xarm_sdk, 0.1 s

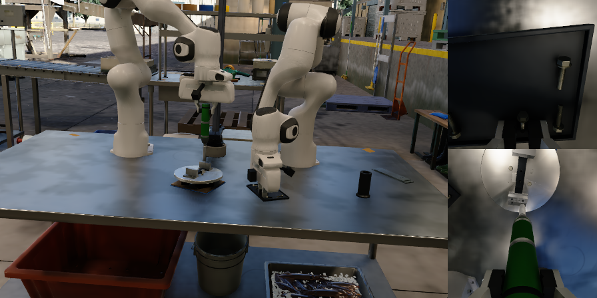R 336 -11 1021, 0 0 -100, -26 -96 1, 30. L 474 207 775, -1 3 -100, 95 32 0, 10. Camera 1883 149 1309, -96 -6 -27, -7 100 4
right.set_servo_cartesian([336.4, -11.1, 1021.0, 179.7, 0.2, -15.2])
right.set_gripper_position(317)
left.set_servo_cartesian([473.6, 206.6, 775.3, -180.0, -1.8, 108.4])
left.set_gripper_position(109)

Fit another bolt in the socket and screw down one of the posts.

right.set_servo_cartesian([336.1, -11.4, 1018.8, 179.8, 0.2, -15.2])
right.set_gripper_position(2)
left.set_servo_cartesian([473.6, 205.6, 775.3, -180.0, -1.8, 108.4])
left.set_gripper_position(2)
